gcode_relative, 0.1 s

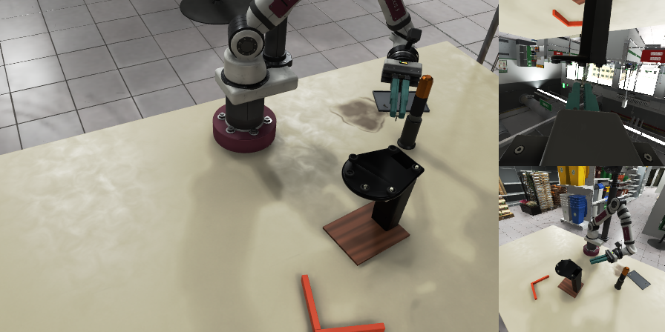R 324 202 239, 77 -61 -19, 63 78 1, 6. Camera 937 -445 871, -65 32 -69, 42 91 2

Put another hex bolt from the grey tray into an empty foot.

G91 G1 X10.5 Y-8.1 Z-0.1 A0.0 B0.0 C0.0 S5.5
